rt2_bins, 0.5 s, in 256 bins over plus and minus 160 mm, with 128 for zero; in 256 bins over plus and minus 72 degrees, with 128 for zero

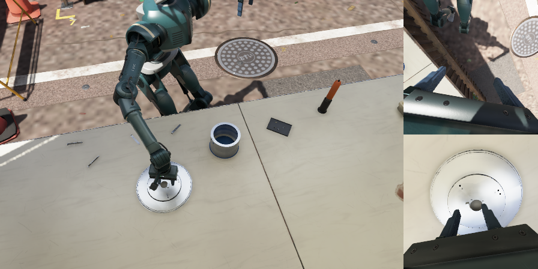R 453 -631 813, 0 0 -100, -89 -46 0, 49. L 332 250 1136, 0 0 -100, 0 100 0, 110. Base. Camera 853 -969 1914, -30 48 -83, 84 54 0

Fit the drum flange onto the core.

0 133 129 114 128 128 130 200 128 128 128 128 128 128 0 128 128 128
